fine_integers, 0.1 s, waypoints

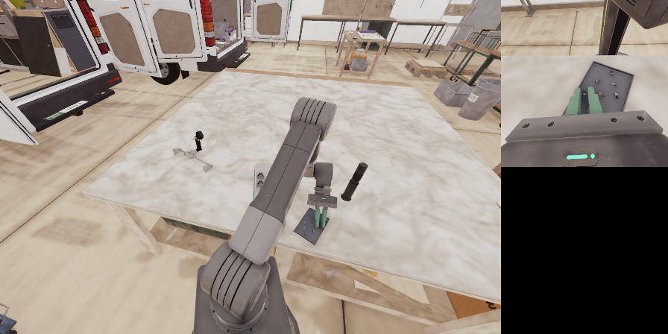R 291 -356 18, -72 21 -66, 28 96 0, 13. Base. Camera -86 -13 736, 73 -10 -68, -13 -99 0
29145,-35608,1844,-3200,-22792,-1447,1324,0,0,0

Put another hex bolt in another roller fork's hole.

29114,-35625,1647,-3185,-22885,-1417,1626,7,16,0
